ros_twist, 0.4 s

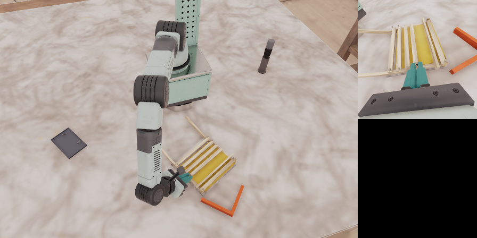R 467 -108 49, -33 71 -63, 91 42 0, 6. Camera 901 -280 1010, -59 19 -78, 30 95 0

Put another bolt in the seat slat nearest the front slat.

twist: {linear: {x: 0.000, y: 0.001, z: -0.012}, angular: {x: 0.00, y: 0.00, z: 0.00}}
gripper: {position: 0.004}
